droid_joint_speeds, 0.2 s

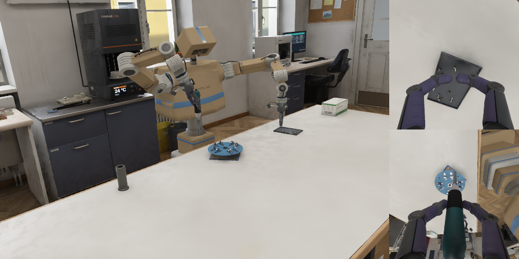R joints 145 54 -113 110 -73 42 -11, 373 -266 277, 10 40 -91, -97 26 0, 24, tips 0 -19 145, 0 21 146. L joints 109 49 -119 100 -67 8 83, 411 352 30, 4 -6 -100, -55 83 -8, 6, tips 0 12 130, 0 -11 131. Torso joints 399. Base. Camera 1543 -1202 643, -75 58 -31, 63 77 -7

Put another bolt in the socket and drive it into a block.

[0.00, 0.00, 0.00, 0.00, 0.00, 0.00, 0.00, 0.93, 0.000, 0.000, 0.000, 0.000, 0.000, 0.000, 0.00, 0.00, 0.00, 0.00, 0.00, 0.00, 0.00, 0.95, 0.000, 0.000, 0.000, 0.000, 0.000, 0.000, 0.000, 0.000, 0.000, 0.00]
